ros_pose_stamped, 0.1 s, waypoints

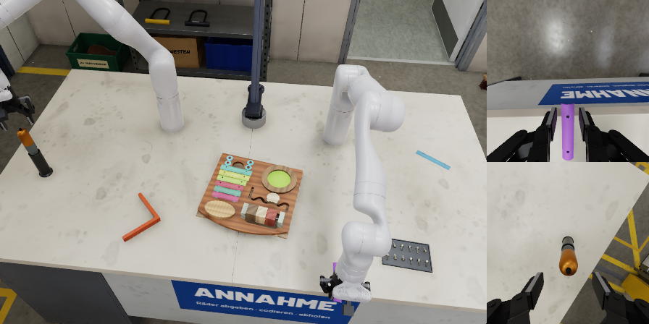R 359 -736 248, 0 0 -100, 45 -90 0, 70. L 729 309 43, 0 1 -100, -3 -100 -1, 33. Camera 1191 88 1103, -65 -7 -75, -11 99 0
right_pose: {position: {x: 0.3594, y: -0.7362, z: 0.2484}, orientation: {x: 0.973, y: 0.229, z: -0.001, w: 0.002}}
right_gripper: {position: 0.0704}
left_pose: {position: {x: 0.7288, y: 0.3094, z: 0.0426}, orientation: {x: -1.000, y: 0.016, z: 0.001, w: 0.003}}
left_gripper: {position: 0.0335}

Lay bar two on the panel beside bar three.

right_pose: {position: {x: 0.3593, y: -0.7358, z: 0.2488}, orientation: {x: 0.973, y: 0.229, z: -0.001, w: 0.002}}
left_pose: {position: {x: 0.7284, y: 0.3095, z: 0.0258}, orientation: {x: -1.000, y: 0.016, z: -0.001, w: -0.002}}
